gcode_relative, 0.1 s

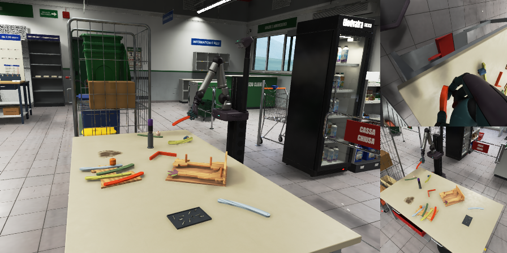R 421 -8 127, 65 -37 -66, -9 83 -55, 12, tips 17 28 107, 17 65 108, 6 45 63, -10 43 56, -22 42 50. Base. Camera 1324 2180 573, -38 -90 -22, -92 38 3

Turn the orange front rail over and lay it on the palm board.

G91 G1 X-0.1 Y10.2 Z-2.0 A-2.7 B-0.7 C0.3 S0.0
